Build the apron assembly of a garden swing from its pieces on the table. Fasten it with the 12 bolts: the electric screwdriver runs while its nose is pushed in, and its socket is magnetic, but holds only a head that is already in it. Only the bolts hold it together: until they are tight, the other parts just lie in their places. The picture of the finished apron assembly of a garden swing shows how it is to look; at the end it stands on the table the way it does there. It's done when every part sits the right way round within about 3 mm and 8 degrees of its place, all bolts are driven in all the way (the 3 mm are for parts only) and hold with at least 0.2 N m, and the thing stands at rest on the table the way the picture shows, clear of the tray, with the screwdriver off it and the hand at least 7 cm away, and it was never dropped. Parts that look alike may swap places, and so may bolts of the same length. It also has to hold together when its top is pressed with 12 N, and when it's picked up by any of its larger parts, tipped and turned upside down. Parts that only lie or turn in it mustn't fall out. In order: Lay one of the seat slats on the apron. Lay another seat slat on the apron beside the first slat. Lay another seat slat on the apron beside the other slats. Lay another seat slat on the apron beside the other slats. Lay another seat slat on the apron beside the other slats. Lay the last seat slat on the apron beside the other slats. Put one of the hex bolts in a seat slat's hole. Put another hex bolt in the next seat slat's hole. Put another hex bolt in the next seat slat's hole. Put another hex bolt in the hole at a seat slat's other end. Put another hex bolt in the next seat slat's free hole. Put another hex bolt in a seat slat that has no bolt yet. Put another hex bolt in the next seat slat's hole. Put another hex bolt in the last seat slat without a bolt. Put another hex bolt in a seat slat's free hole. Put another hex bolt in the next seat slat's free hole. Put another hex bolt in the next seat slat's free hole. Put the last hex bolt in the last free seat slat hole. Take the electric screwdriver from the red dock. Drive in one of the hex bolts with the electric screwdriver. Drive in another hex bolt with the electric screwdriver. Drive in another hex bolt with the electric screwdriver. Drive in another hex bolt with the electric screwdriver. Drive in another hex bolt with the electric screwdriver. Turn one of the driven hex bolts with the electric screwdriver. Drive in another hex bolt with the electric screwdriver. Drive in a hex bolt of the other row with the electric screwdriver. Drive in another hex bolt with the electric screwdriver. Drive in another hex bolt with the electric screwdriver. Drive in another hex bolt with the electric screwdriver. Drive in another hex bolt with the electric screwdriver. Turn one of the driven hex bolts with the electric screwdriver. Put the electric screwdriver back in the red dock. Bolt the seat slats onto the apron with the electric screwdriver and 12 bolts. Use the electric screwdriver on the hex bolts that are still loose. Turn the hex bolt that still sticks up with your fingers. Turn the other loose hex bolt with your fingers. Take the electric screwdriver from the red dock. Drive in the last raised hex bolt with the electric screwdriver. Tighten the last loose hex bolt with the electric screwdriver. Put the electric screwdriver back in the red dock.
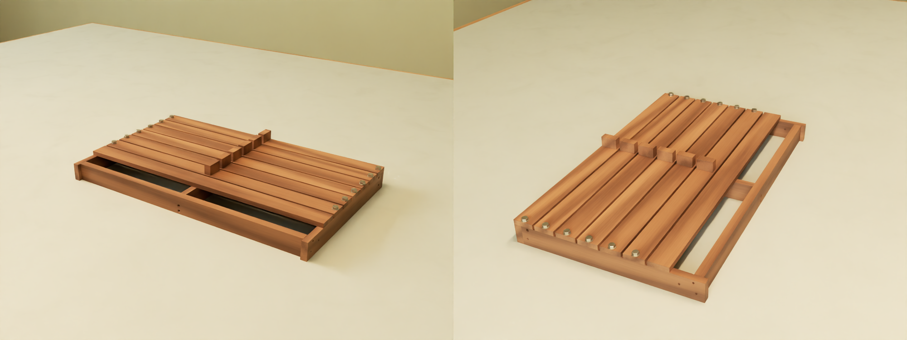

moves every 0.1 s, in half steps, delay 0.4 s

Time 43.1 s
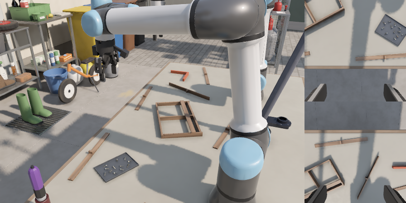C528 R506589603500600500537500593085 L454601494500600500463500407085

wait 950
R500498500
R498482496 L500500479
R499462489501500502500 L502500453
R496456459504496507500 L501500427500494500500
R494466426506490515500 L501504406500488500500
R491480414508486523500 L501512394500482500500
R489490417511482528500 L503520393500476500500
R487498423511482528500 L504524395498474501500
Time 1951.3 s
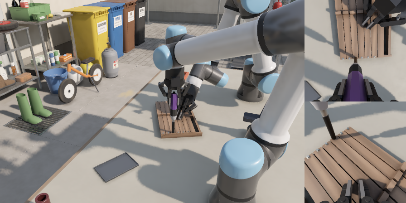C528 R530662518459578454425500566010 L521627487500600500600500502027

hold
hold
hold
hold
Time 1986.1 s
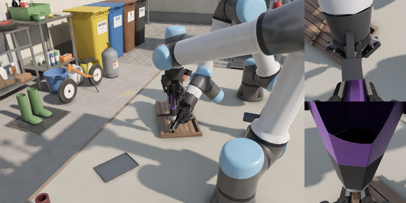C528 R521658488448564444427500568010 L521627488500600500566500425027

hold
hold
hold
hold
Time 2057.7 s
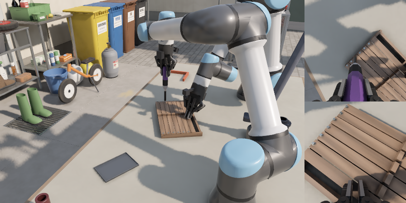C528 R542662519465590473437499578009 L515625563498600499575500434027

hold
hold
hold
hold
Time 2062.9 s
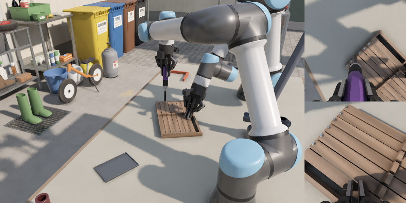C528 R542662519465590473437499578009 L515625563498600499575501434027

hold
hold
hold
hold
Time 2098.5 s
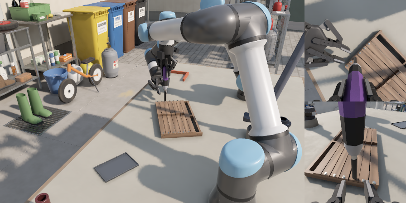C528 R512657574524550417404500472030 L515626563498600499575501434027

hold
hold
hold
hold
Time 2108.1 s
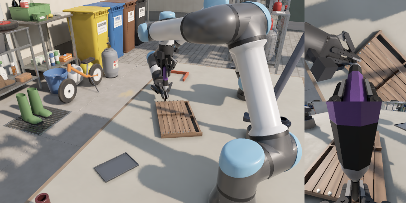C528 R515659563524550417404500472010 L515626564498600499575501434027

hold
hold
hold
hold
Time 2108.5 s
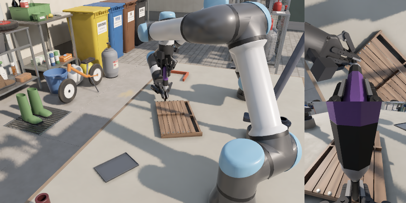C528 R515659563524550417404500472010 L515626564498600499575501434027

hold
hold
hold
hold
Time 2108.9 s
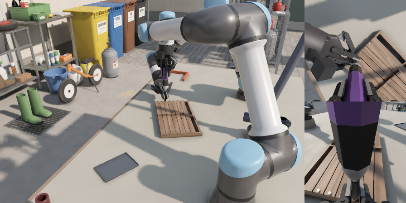C528 R515659563524550417404500472010 L515626564498600499575501434027

hold
hold
hold
hold
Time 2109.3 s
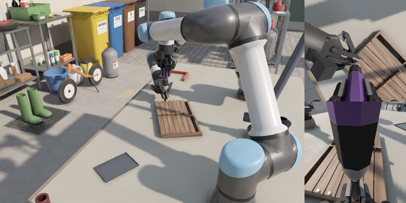C528 R515659563524550417404500472010 L515626564498600499575501434027

hold
hold
hold
hold
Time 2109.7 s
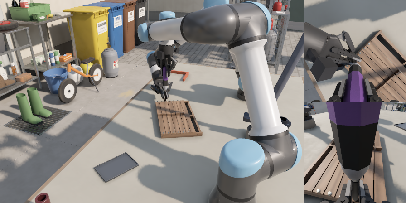C528 R515659563524550417404500472010 L515626564498600499575501434027

hold
hold
hold
hold
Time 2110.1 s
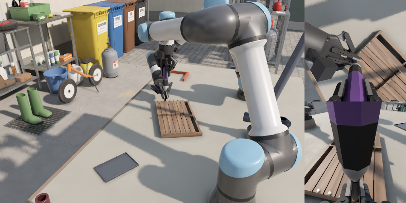C528 R515659563524550417404500472010 L515626564498600499575501434027

hold
hold
hold
hold
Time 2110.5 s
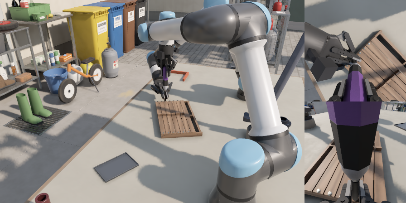C528 R515659563524550417404500472010 L515626564498600499575501434027

hold
hold
hold
hold
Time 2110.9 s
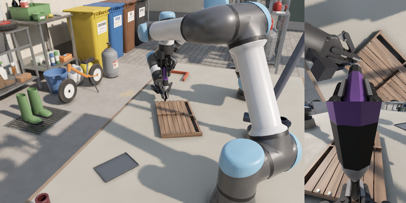C528 R515659563524550417404500472010 L515626564498600499575501434027

hold
hold
hold
hold
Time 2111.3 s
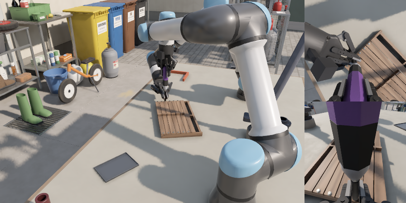C528 R515659563524550417404500472010 L515626564498600499575501434027

hold
hold
hold
hold
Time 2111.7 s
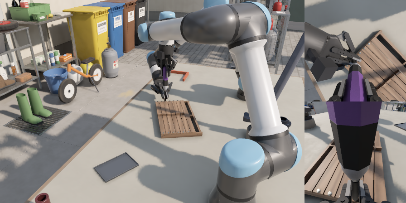C528 R515659563524550417404500472010 L515626564498600499575501434027

hold
hold
R502500499
hold
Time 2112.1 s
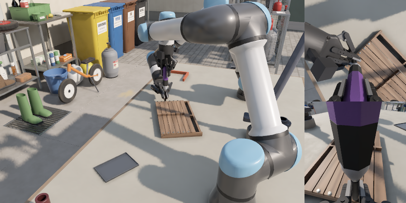C528 R515659563524550417404500472010 L515626564498600499575501434027

hold
hold
hold
hold
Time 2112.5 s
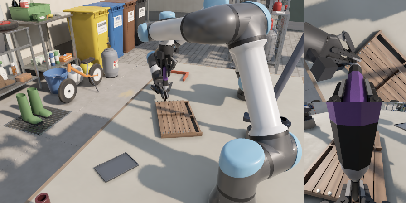C528 R515659563524550417404500472010 L515626564498600499575501434027

hold
hold
hold
hold
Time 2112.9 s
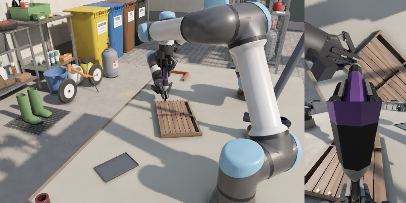C528 R515659563524550417404500472010 L515626564498600499575501434027

hold
hold
hold
hold
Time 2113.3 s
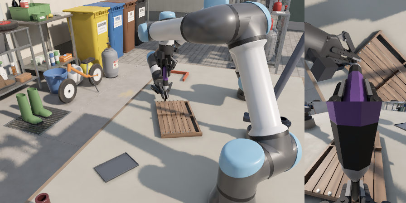C528 R515659563524550417404500472010 L515626564498600499575501434027

hold
hold
hold
hold
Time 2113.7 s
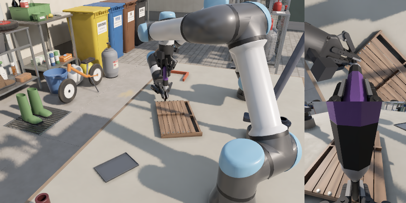C528 R515659563524550417404500472010 L515626564498600499575501434027

hold
hold
hold
hold
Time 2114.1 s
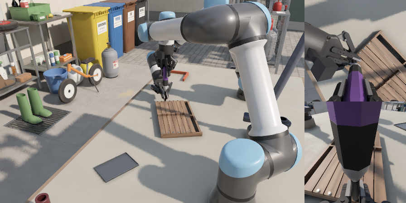C528 R515659563524550417404500472010 L515626564498600499575501434027

hold
hold
hold
hold
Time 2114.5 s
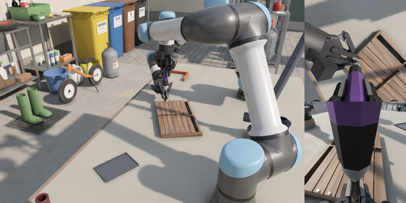C528 R515659563524550417404500472010 L515626564498600499575501434027

hold
hold
hold
hold
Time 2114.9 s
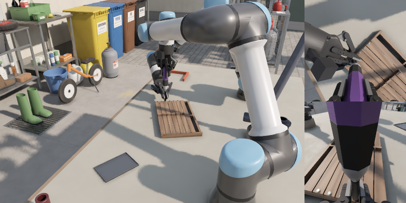C528 R515659563524550417404500472010 L515626564498600499575501434027

hold
hold
hold
hold
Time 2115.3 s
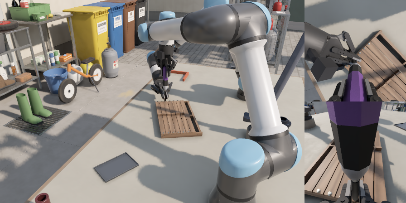C528 R515659563524550417404500472010 L515626564498600499575501434027

hold
R503500501
hold
R504500500
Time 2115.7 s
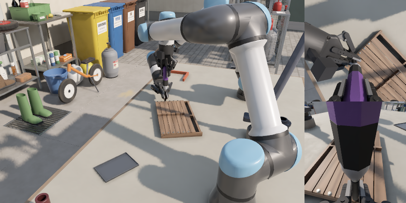C528 R515659563524550417404500472010 L515626564498600499575501434027

hold
hold
hold
hold
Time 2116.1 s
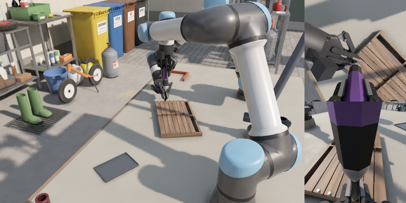C528 R515659563524550417404500472010 L515626564498600499575501434027

hold
hold
hold
hold
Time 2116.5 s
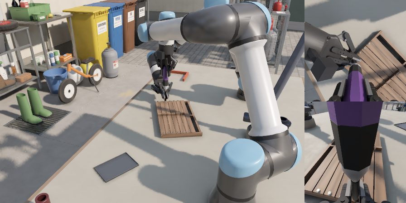C528 R516659563524550417404500472010 L515626564499600499575501434027

hold
hold
hold
hold
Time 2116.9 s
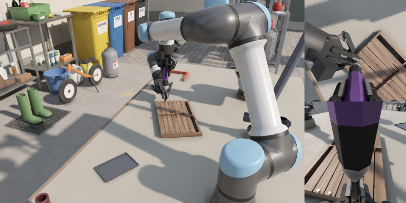C528 R516659563524550417404500472010 L516626564499600499575501434027

hold
hold
hold
hold
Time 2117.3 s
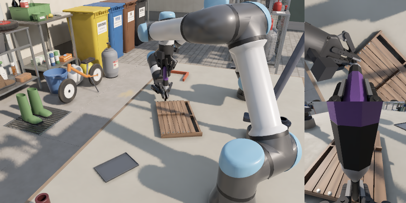C528 R516659563524550417404500472010 L516626564499600499575501434027

hold
hold
hold
hold
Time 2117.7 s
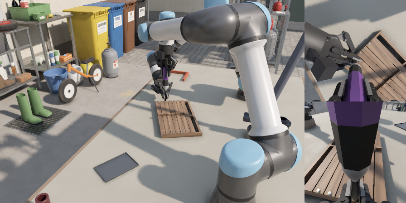C528 R516659563524550417404500472010 L516626564499600499575501434027

hold
hold
hold
hold
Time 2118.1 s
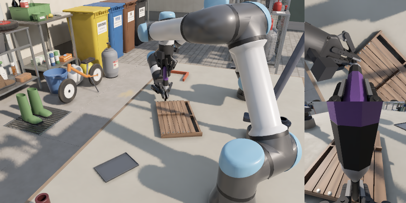C528 R516659563524550417404500472010 L516626564499600499575501434027

hold
hold
hold
hold
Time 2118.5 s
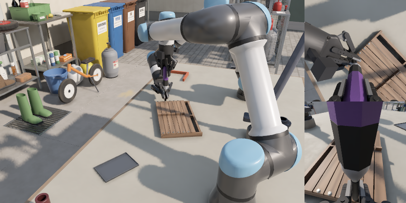C528 R516659563524550417404500472010 L516626564499600499575500434027

hold
hold
hold
hold
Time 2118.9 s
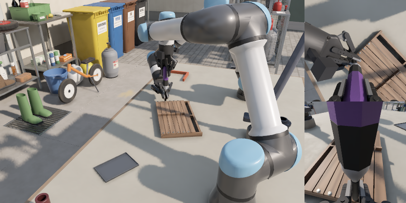C528 R516659563524550417404500472010 L516626564499600499575500434027

hold
hold
hold
hold
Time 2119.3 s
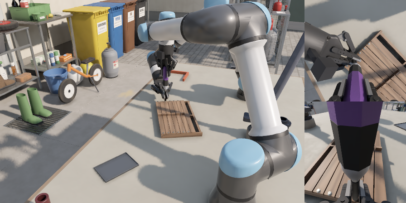C528 R516659563524550417404500472010 L516626564499600499575500434027

hold
hold
hold
hold
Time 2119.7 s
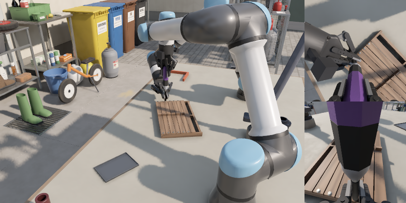C528 R516659563524550417404500472010 L516626564499600499575500434027

hold
hold
hold
hold
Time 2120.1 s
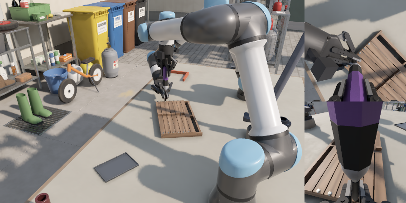C528 R516659563524550417404500472010 L516626564499600499575500434027

hold
hold
hold
hold
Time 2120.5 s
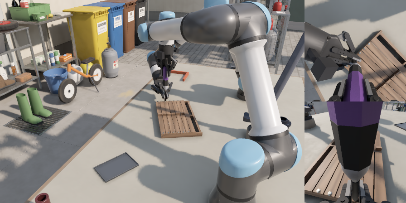C528 R516659563524550417404500472010 L516626564499600499575500434027

hold
hold
hold
hold
